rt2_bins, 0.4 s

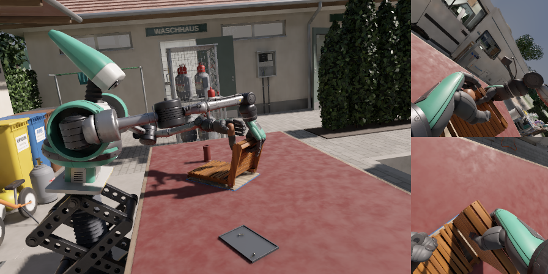R 677 -18 143, -39 32 -87, 78 -39 -49, 0, tips 30 41 123, 21 51 124, 4 45 124, -12 42 119, -27 84 110. L 638 66 227, 12 -99 -7, -99 -12 1, 62, tips 15 -8 125, 21 -85 125, 4 -85 125, -13 -86 121, -28 -87 110. Base. Camera 358 -1144 481, 12 97 -22, 99 -14 -9

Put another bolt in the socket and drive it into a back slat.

0 128 128 128 128 128 128 255 128 128 128 128 128 128 128 128 128 128 128 128 128 128 128 128 128 128 128 128 128 90 128 128 128 128 128 128 128 128 128 128 128 128 128 128 128 128 128 128
